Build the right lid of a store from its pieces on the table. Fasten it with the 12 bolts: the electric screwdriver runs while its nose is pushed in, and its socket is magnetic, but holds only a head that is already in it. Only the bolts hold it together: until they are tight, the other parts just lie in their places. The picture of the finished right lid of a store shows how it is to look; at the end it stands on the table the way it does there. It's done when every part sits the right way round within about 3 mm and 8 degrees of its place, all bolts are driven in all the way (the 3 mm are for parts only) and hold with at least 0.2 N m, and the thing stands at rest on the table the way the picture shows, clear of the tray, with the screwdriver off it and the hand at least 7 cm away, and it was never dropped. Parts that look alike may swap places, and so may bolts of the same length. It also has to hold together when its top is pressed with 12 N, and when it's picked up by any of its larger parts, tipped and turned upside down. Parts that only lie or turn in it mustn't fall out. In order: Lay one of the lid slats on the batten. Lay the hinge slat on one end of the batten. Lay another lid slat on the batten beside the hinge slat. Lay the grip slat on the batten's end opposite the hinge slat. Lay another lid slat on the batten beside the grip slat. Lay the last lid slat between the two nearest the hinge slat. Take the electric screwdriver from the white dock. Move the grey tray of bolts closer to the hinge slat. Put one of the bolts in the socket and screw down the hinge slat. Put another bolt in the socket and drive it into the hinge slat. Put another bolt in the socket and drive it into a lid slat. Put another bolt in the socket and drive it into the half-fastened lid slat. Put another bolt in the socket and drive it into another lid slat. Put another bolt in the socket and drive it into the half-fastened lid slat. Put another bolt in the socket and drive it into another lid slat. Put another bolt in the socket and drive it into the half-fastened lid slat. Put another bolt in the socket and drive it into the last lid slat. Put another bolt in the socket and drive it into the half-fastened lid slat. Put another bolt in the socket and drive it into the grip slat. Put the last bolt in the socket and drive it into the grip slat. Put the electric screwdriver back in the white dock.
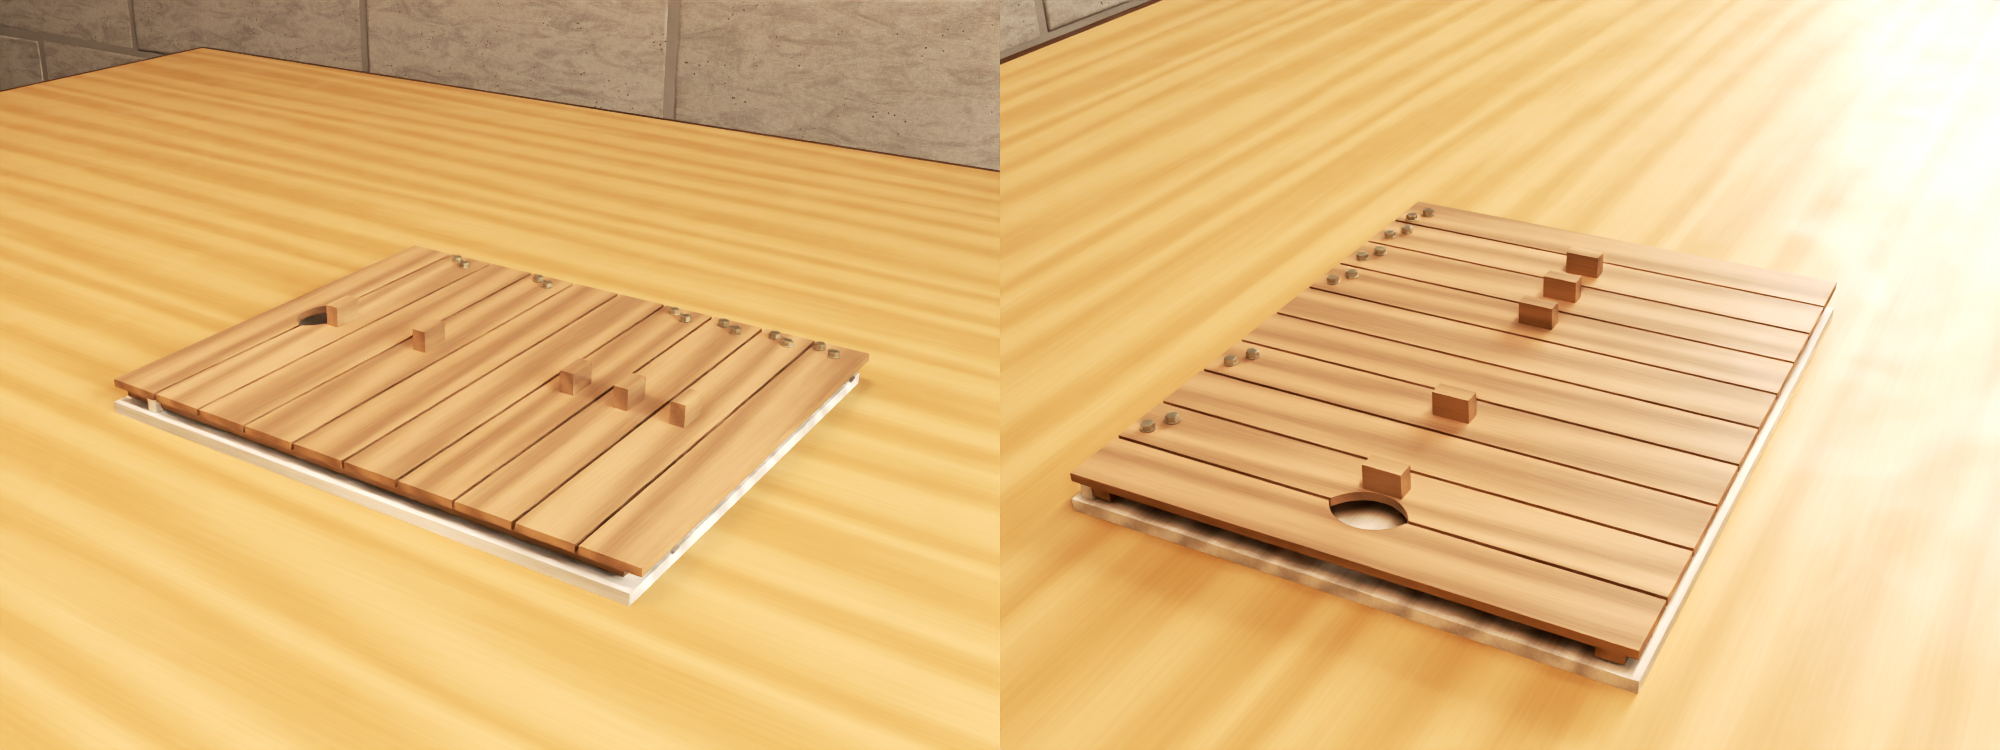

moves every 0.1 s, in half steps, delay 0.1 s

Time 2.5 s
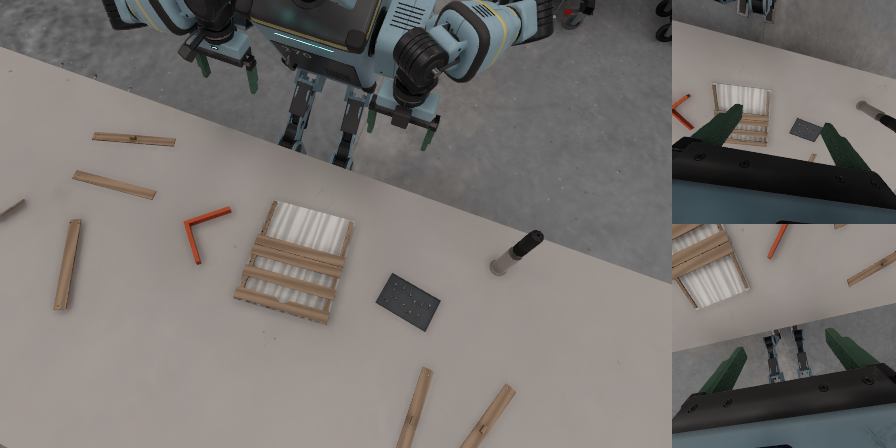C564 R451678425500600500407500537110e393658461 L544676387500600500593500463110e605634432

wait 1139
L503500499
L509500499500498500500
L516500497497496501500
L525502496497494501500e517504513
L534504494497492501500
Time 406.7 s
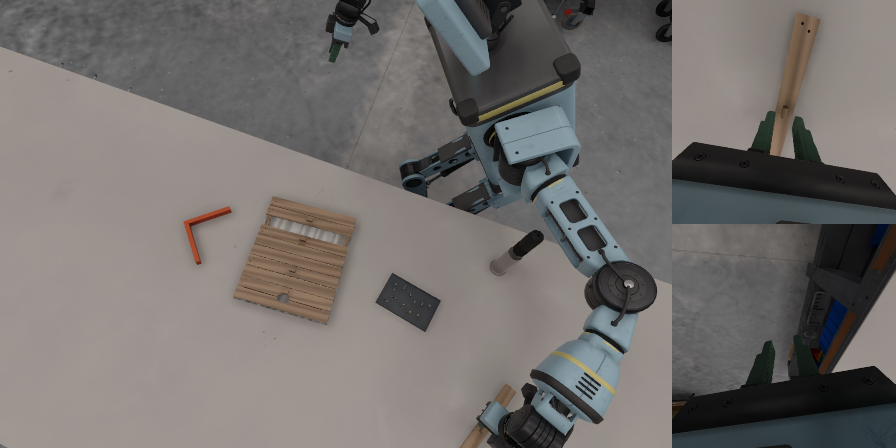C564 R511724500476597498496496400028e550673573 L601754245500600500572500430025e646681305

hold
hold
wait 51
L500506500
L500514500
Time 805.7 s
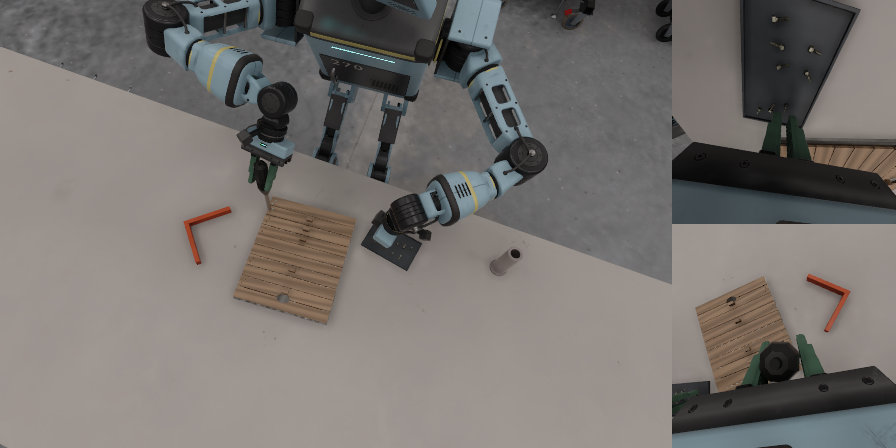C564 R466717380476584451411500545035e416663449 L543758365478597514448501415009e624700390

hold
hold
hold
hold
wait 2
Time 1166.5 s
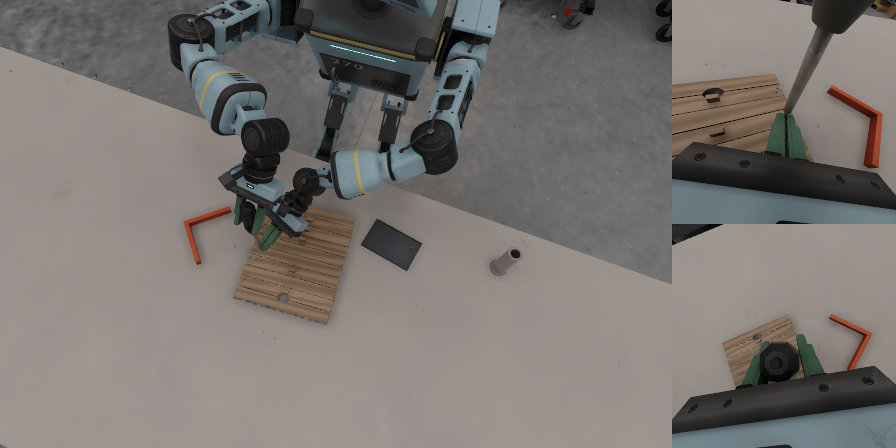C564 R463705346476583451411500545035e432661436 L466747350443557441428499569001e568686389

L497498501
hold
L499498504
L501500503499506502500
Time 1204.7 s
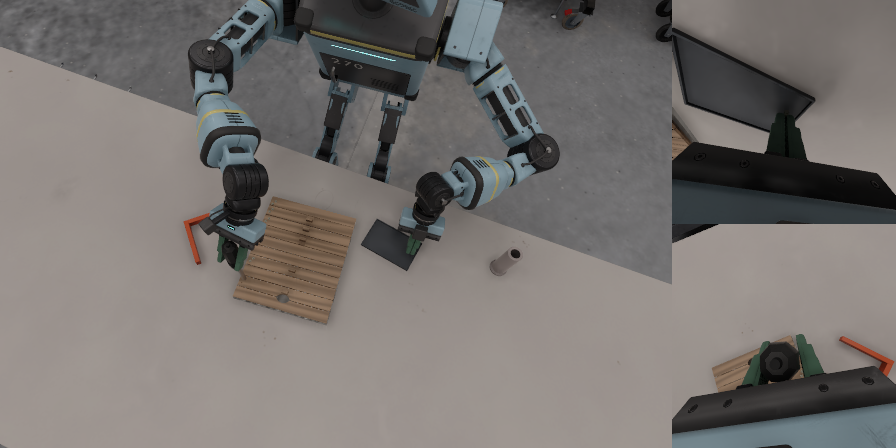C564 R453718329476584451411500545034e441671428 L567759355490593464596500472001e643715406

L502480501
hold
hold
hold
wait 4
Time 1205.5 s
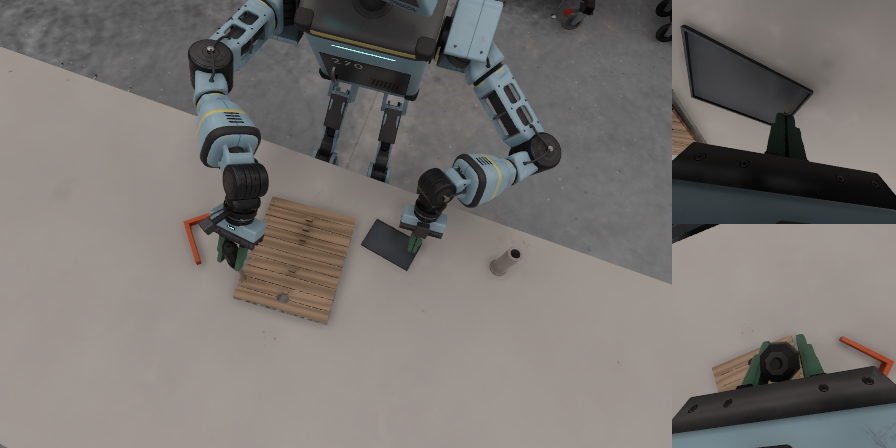C564 R453718329476584451411500545034e441671428 L567756355490593464596500472001e643713406

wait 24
R499500502
R499502502
hold
R502500501
hold
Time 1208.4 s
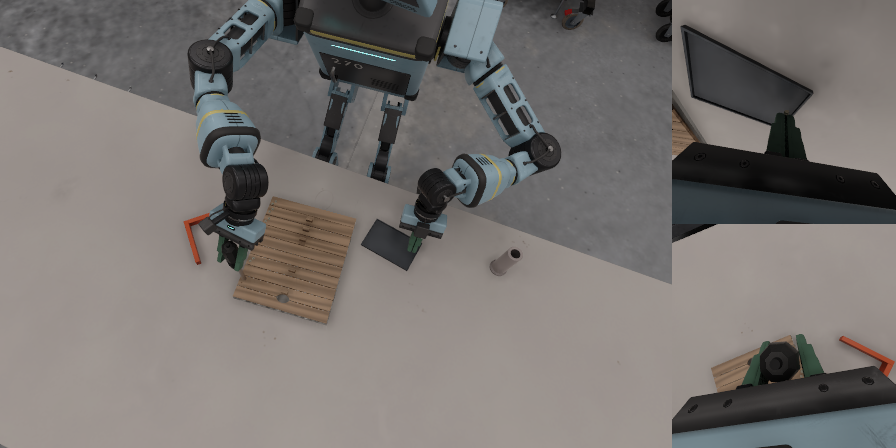C564 R453719329476584451411500545034e441672428 L567756355490593464596500472001e643713406

hold
R500500500
hold
hold
R499500502
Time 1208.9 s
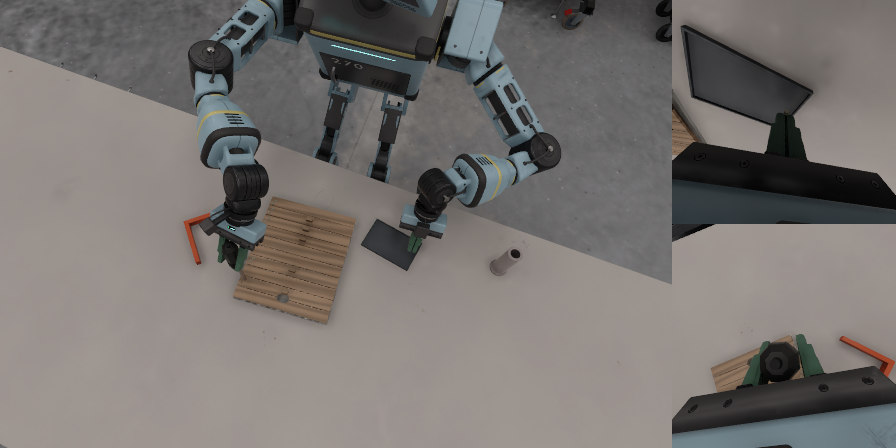C564 R453719329475584451411500545034e441672428 L567756355490593464596500472001e643713406

hold
hold
hold
hold
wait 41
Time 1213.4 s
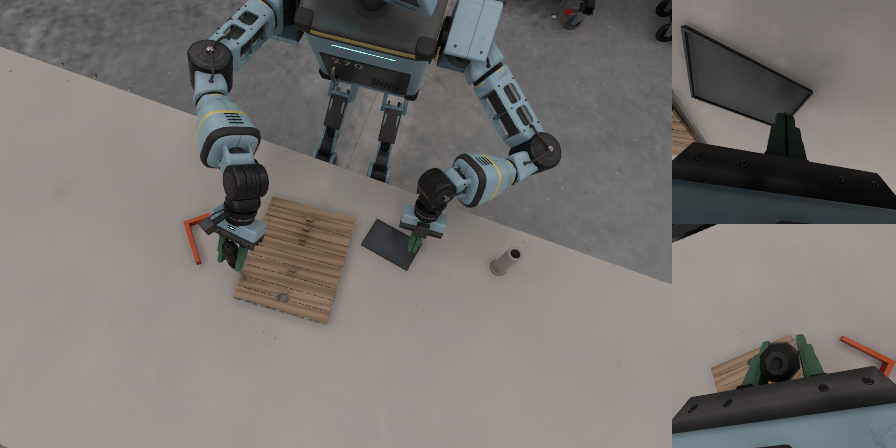C564 R453719329476583451411500545034e441672429 L567756355490593464596500472001e643713406

hold
L496496500500502500500
L492488499499506497500e496490492
L480486497498518495500
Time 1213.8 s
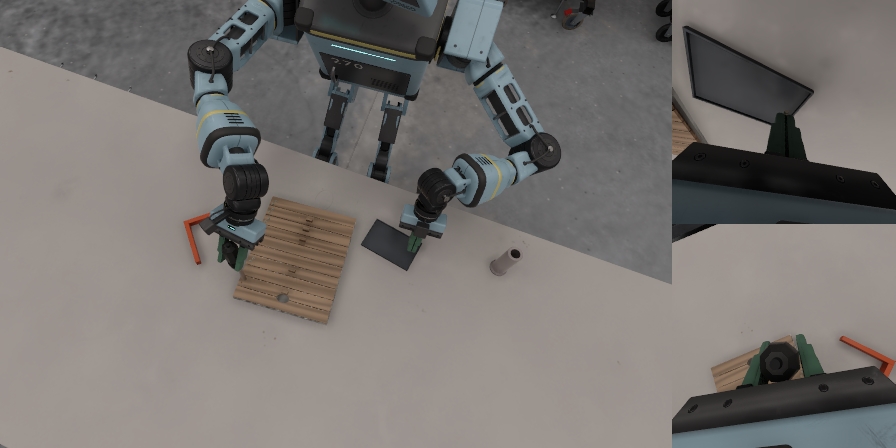C564 R453719329476583451411500545034e441672429 L567756355489593464596500471001e643713405

L458492493495538490500
L439500492494554487500
L431498491490562486500
L431498491489566483500
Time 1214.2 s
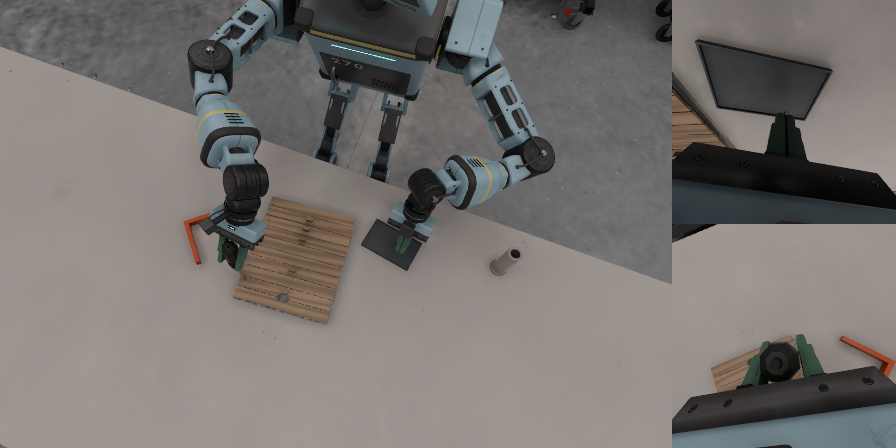C564 R453719329476583451411500545034e441672429 L557754353486593465582491443001e637712401

L431498491487566482500
R500502500 L430498493487564482500e450486473
R500504500 L430498493485564482500
R500508500 L431498491484564481500
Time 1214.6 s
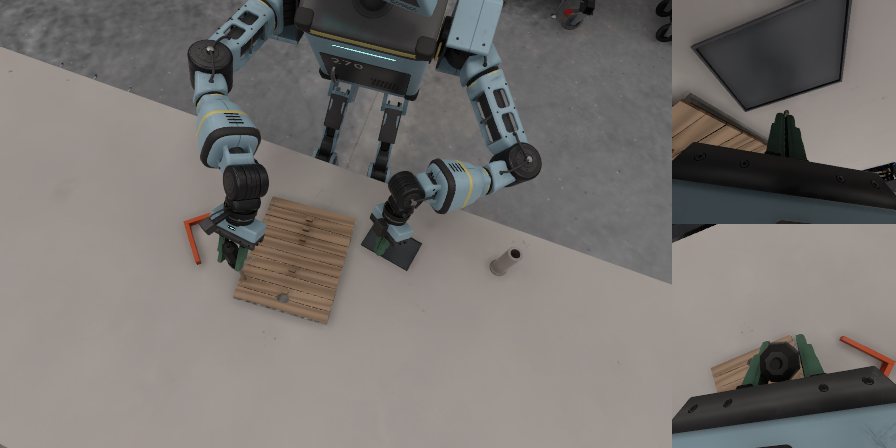C564 R453719329476583451411500545034e441672429 L542754351481592465543476413001e627711395

R500512500 L433498490482562480500
R500512500 L435498491482562480500
L435498491480562480500
R500510500 L435500491478562479500
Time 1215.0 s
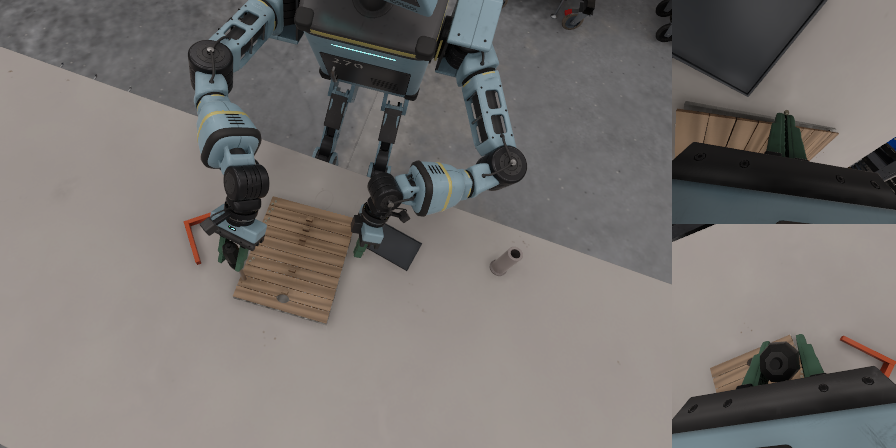C564 R453720329475583451411500545034e441672428 L527754349477590463495461408001e615708391

L435500491479560477500
L436498489477560476500e445476486
L435498491475560476500
L437496491475558476500
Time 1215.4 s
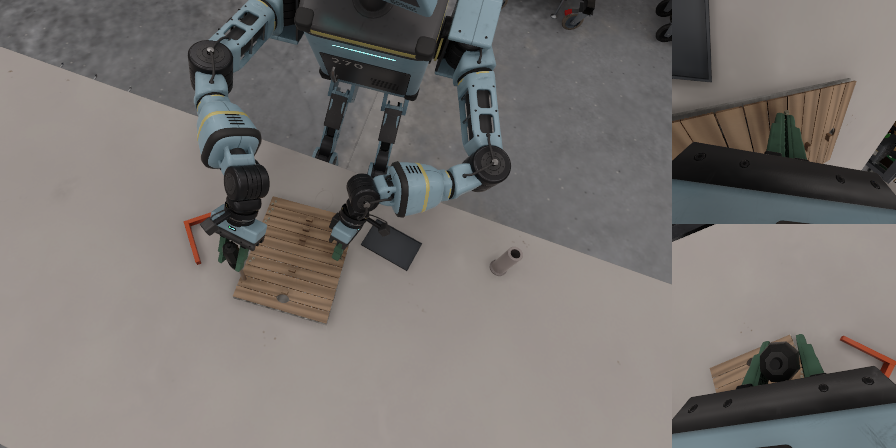C564 R453720329475583450411500545034e441672428 L513753347475588459449452428001e604704388

L438496490475556476500
R500510500 L438496488473556475500
L438498490472556472500
L438496490470556472500
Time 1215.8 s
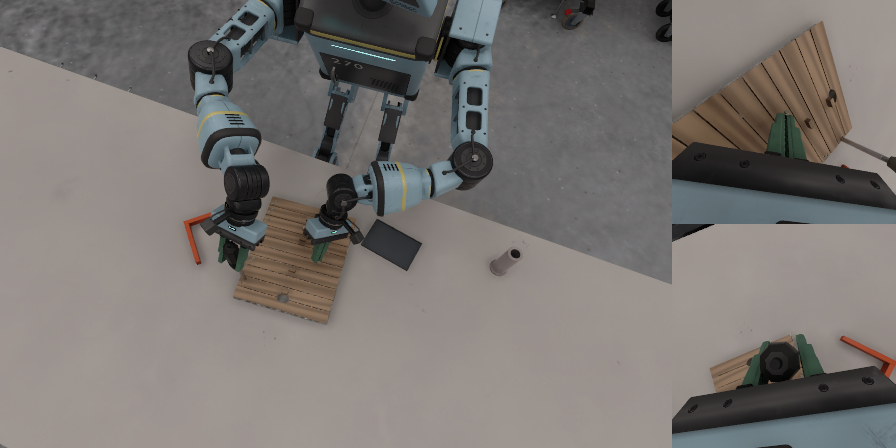C564 R453720329475583450411500545034e441673428 L500753344473585454417455467001e591700386

L438498490470556472500
L440498490470554472500e441476508
L440498490468552471500
L442496489468550471500
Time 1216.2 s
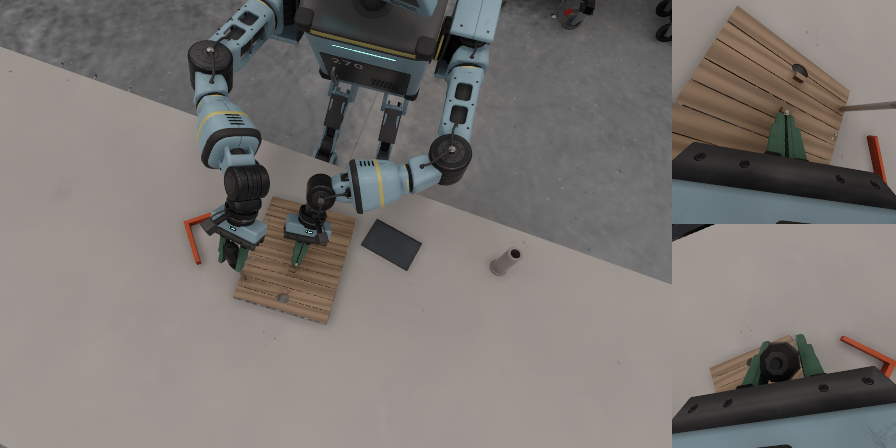C564 R453720329475583450410500545034e440672429 L487752342471580447404473512001e578696388

L446498491470546472500
R500510500 L454502491474538478500
L470514495484524486500
L486524497492512493500
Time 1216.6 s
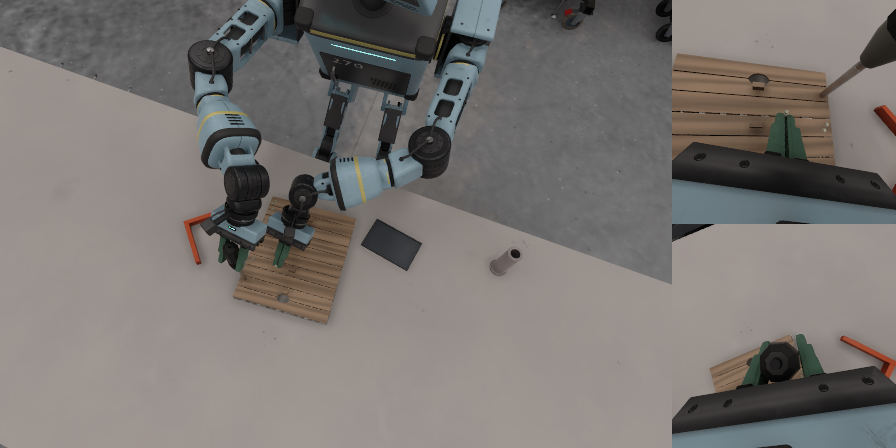C564 R453720329475583450410500545034e441672429 L476752340468574441411497545001e567693391

L496524499
L498520499498502499500
L498514499
hold
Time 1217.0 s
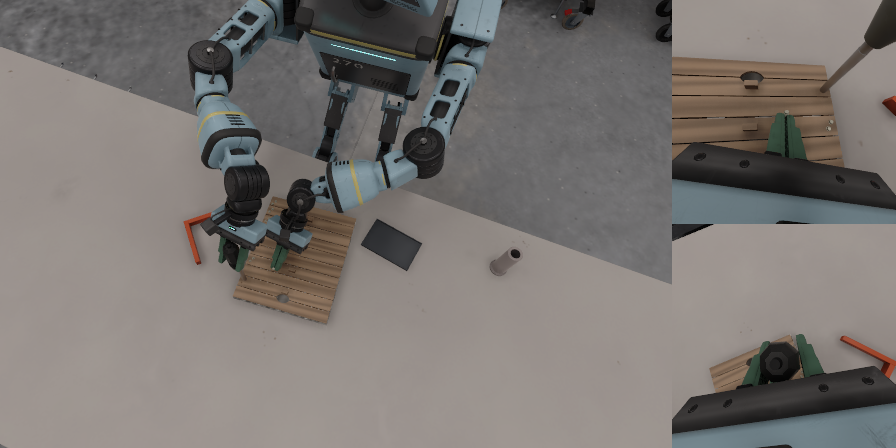C564 R453720329475583450410500545034e440672429 L475757340467573440412501548001e565696392

hold
hold
hold
R500510500
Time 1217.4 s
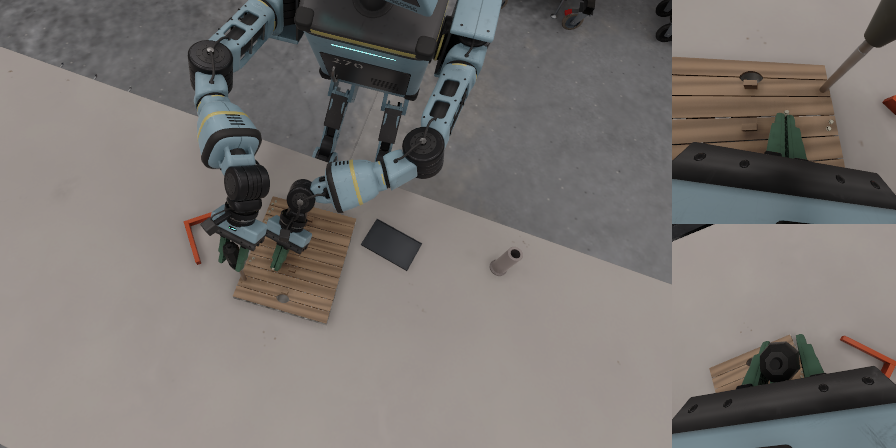C564 R453720329475583450410500545034e440673429 L475757340467573440412501548001e564696392

hold
hold
hold
hold
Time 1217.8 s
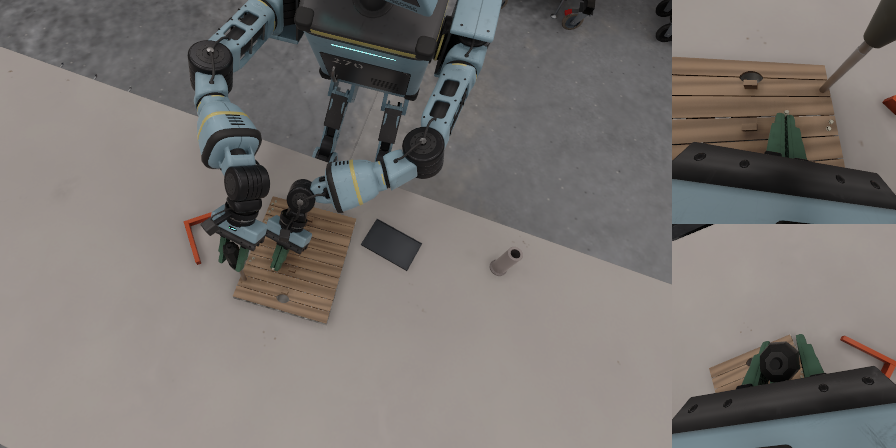C564 R453721329475583450410500545034e440673429 L475757340467573440412501548001e564696392

hold
hold
R500510500
hold
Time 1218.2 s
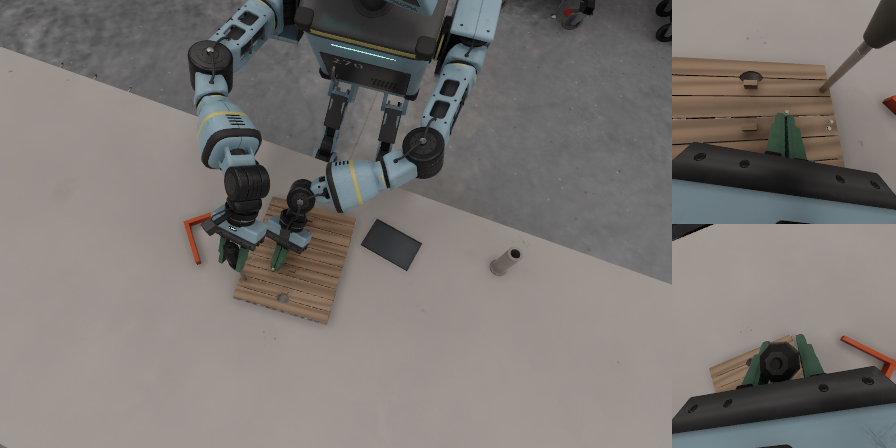C564 R453721329475583450410500545034e440673429 L475757340467573440412501548001e564696392

hold
hold
hold
hold
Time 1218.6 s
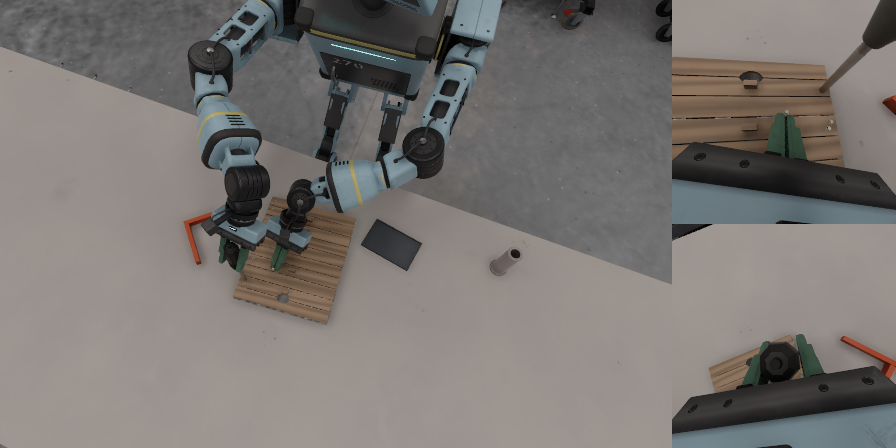C564 R454721329476583450410500544034e440673429 L475757340467573440412501548001e564696392

hold
R500506500
R500498500
R500490500
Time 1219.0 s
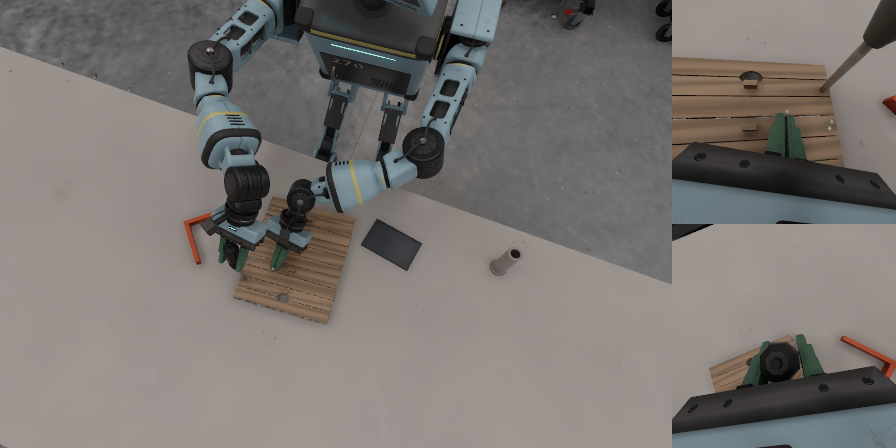C564 R453720329475583450410500545034e440673429 L475757340467573440412501548001e564696392

R500480500
R500468500
R502464501
R502478501
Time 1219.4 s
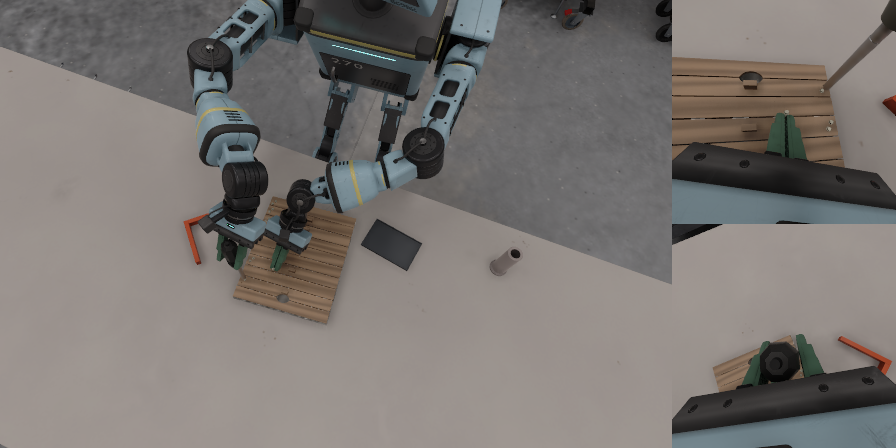C564 R453716329475584451411500545034e441671429 L474757340467573440412501548001e564696392

R500490500
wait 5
R500498500
hold
hold
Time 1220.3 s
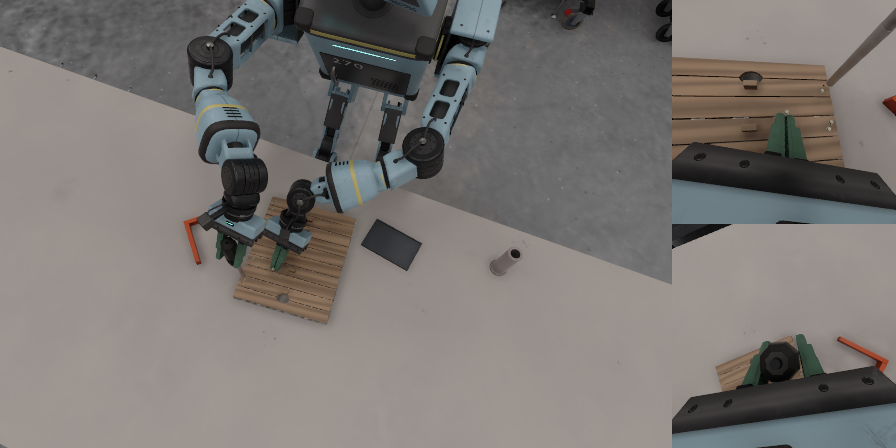C564 R453714329475584451411500545034e441670429 L474757340467573440412501548001e564696392

hold
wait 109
R500494500 L502502501
R502486501 L502494501
R509476503 L503486503497492501500
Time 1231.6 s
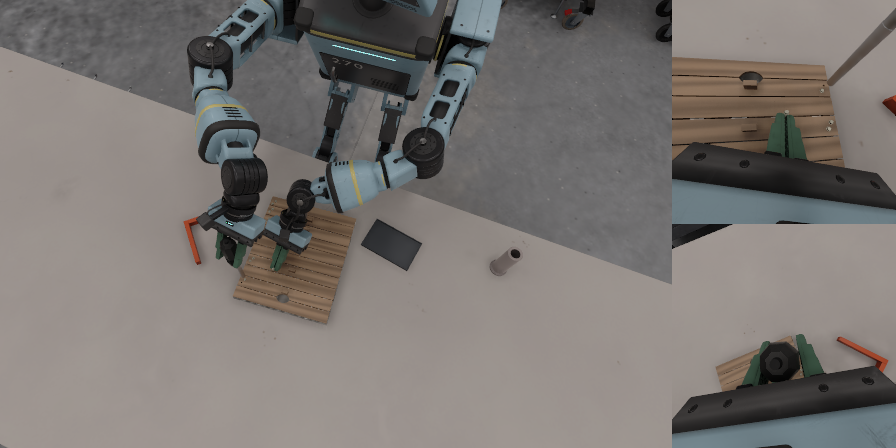C564 R453714329476584451411500545034e441670429 L475757340467573440412501548001e565696392

R522464510 L502480507485478505500
R540464519 L500480511478468509500
R557476525 L502482511473464509500
R564486528 L503486510476468508500
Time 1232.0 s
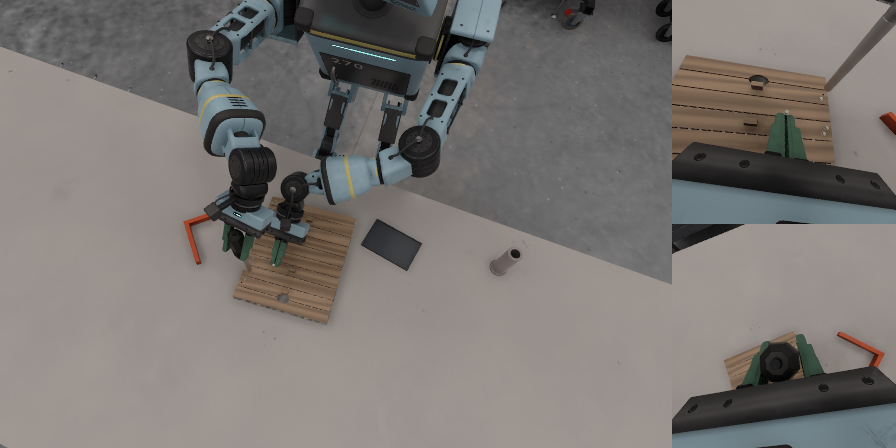C564 R459707332476584451411500545034e442666429 L475753341476564427405501533001e562696393

R562490527 L502490507485478505500
R552490521 L501490503493488502500
R536492513
R518496509 L499496502
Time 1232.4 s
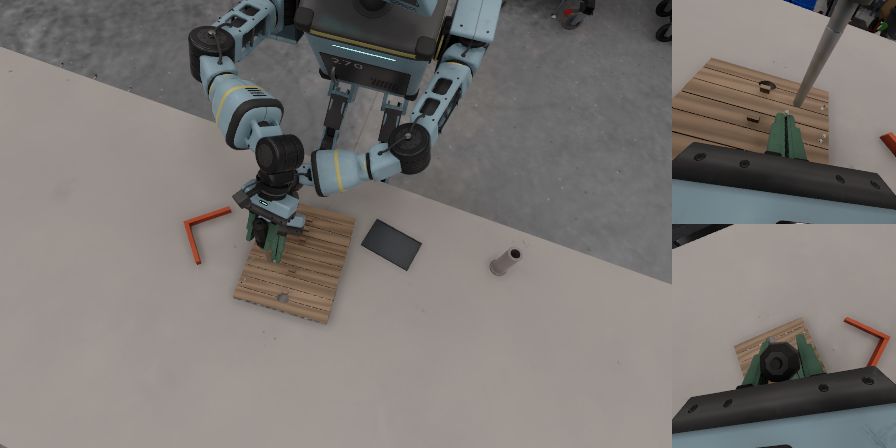C564 R472705337475583451411500545034e443663429 L475750342485556418402501519001e557697396

R507498505
hold
L502498501
hold
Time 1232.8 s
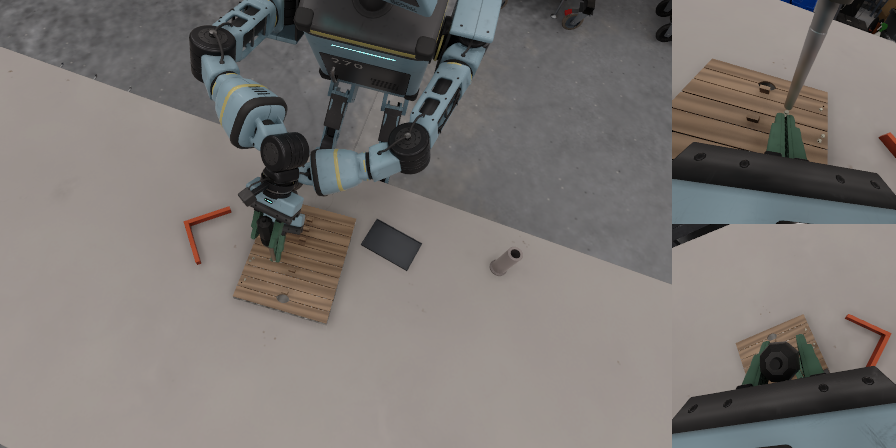C564 R473705338475584451411500545034e444662429 L475750343485556418402501519001e557697396

hold
hold
hold
hold
hold
hold
hold
hold
hold
hold
hold
hold
hold
L500500500
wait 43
L500498500
L498494499
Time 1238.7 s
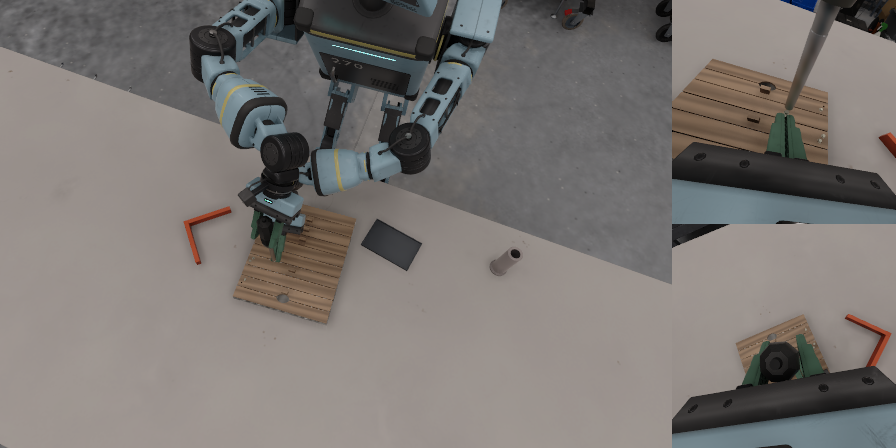C564 R473705338475584451411500545034e444663429 L475750343485556419402501519001e557697396

L498490499
L498492499
L500494500
hold
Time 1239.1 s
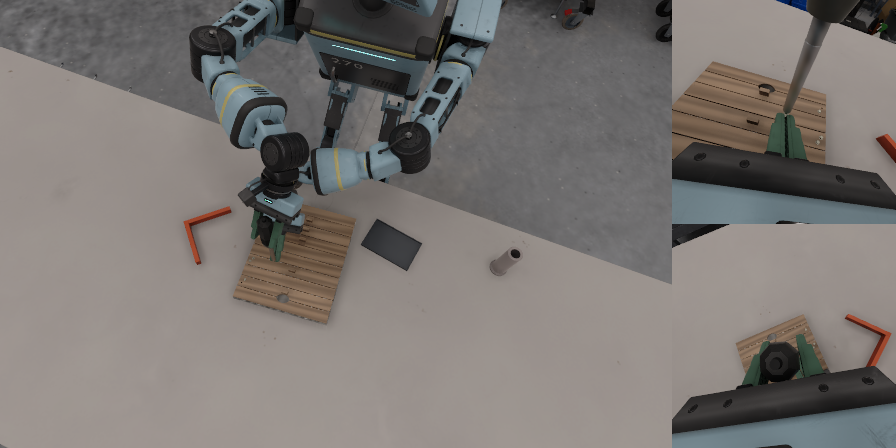C564 R473705338475584451411500545034e444662429 L475748342485556419402501519001e557696396

L502496501
L502496501
L500496500
hold
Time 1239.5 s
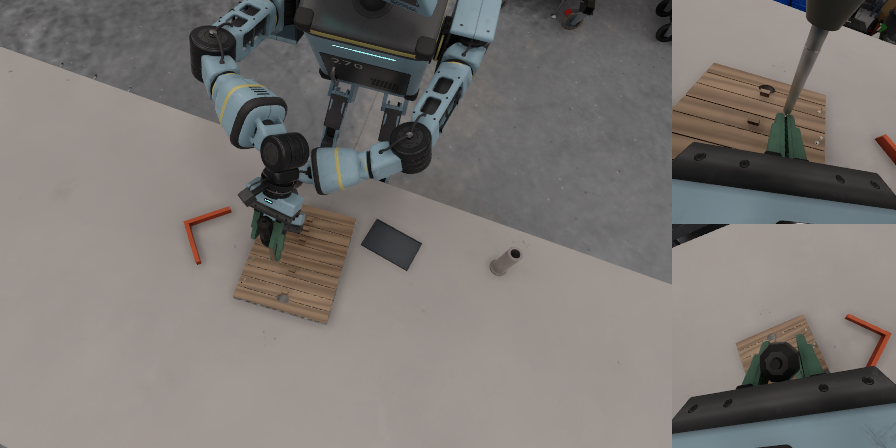C564 R473705338476584451411500545034e444662429 L475748342485556419402501519001e557696396

hold
L500498500
hold
L501498498
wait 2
L498498499
L497498501
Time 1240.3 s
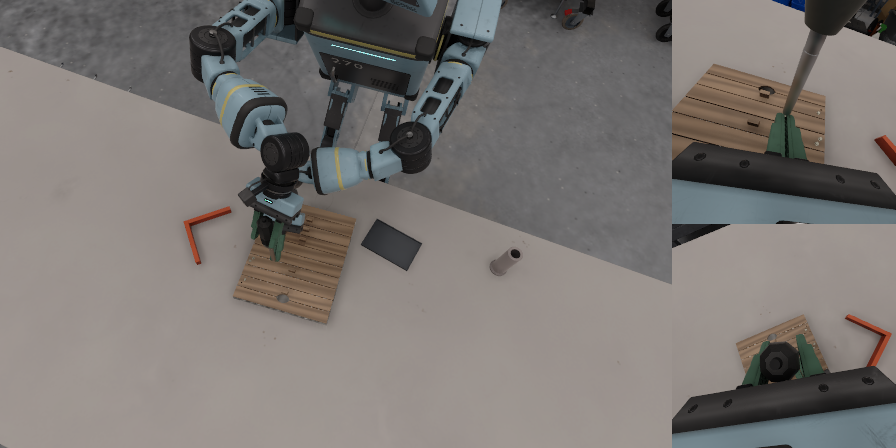C564 R473705338475583451411500545034e444662429 L475747342485556419402501519001e557696396

Le497494501
L501500503
hold
L502500501
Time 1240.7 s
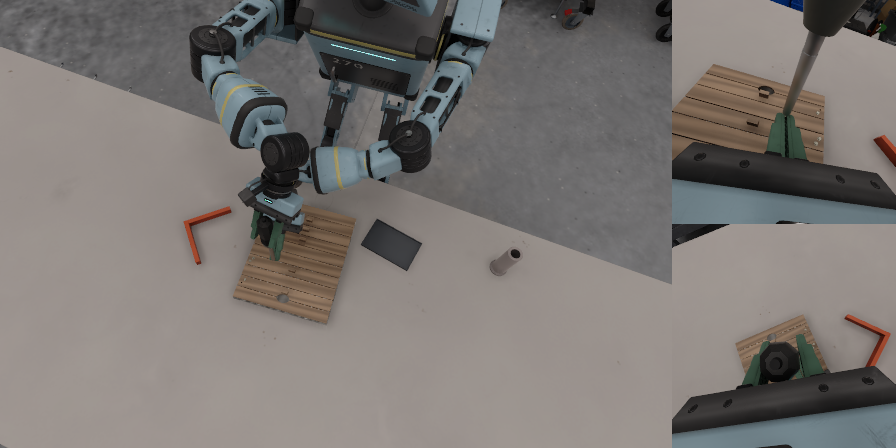C564 R473705338475584451411500545034e444662429 L475747342485556418402501519001e557695396

R500498500
L500500500
L500502500
hold
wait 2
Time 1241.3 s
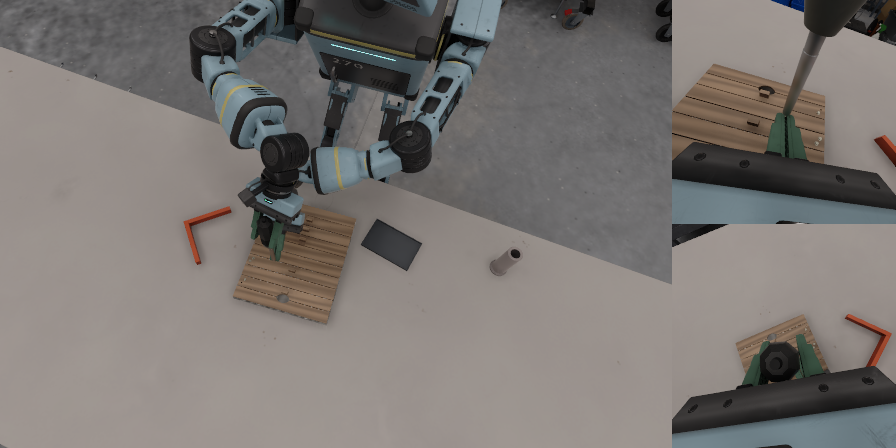C564 R473706338476584451411500545034e444663429 L475747342485556418402501519001e557695396

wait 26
L500502500500500500514
L500502500500500500511
hold
hold
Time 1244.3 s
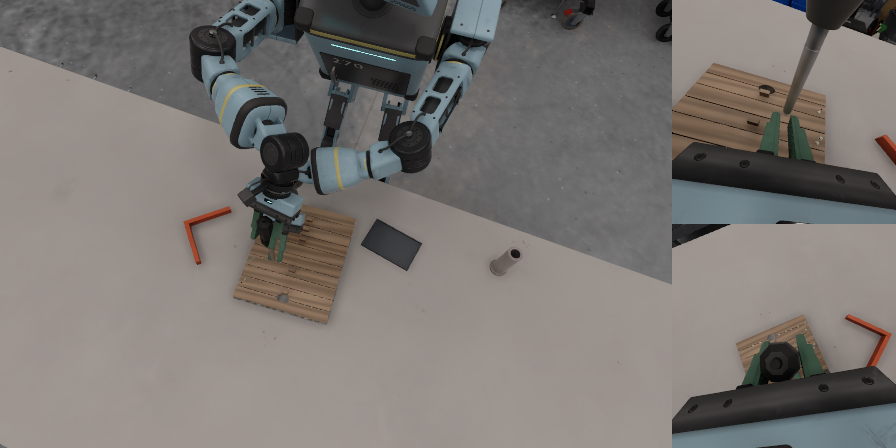C564 R473705338475583451411500545034e444662429 L475748342485556418402501519012e557695396

hold
L502498507
L503500514
L509502527
L514504542500500500497
L526498550500500500506
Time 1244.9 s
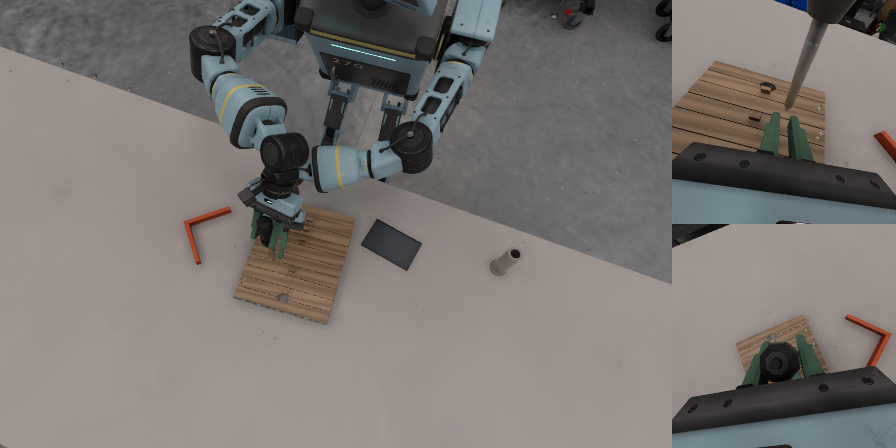C564 R473705338476584451411500545034e444662429 L476748345485556418402501519012e558695395

L540492553500500500490
L546488549e537484480
L546488543500498500507
R493500497 L536490530
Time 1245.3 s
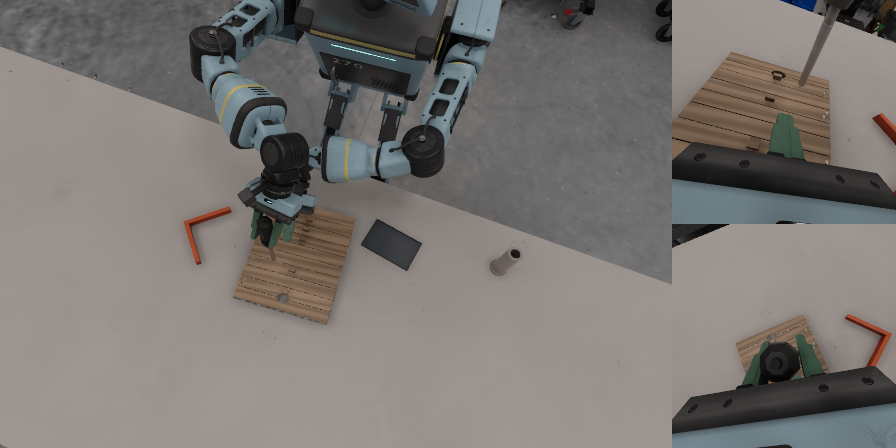C564 R473705338476584451411500545034e444663429 L483747357484556418402501519000e565693391

R483502494 L523494519
R463510484 L512498509
R442514472
R428518465
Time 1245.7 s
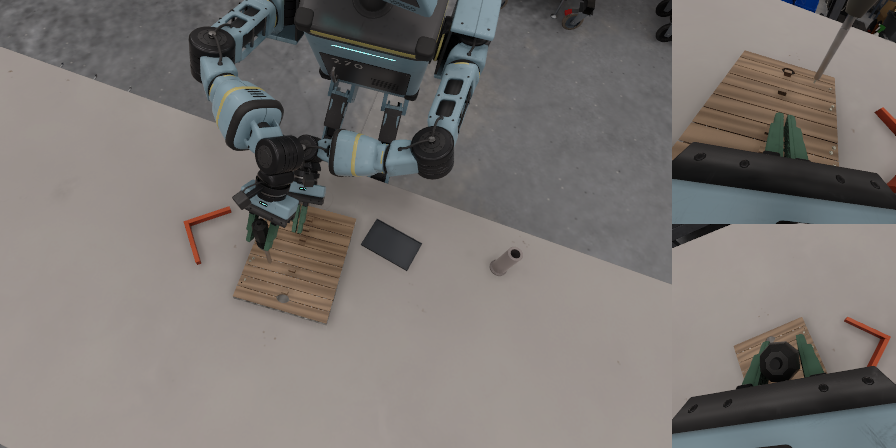C564 R469707336475584451411500545034e443664429 L489745361485556418402501519004e569692390

R424520463
R438522471
R458520480
R480520490
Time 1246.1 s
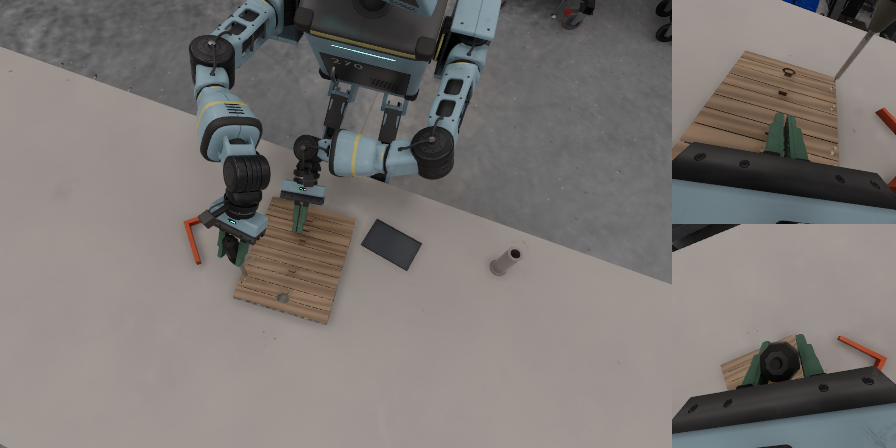C564 R454712328476584451411500545034e443669428 L489745361485556418402501518004e569692390

R493518495
R500514500
R502506501
hold
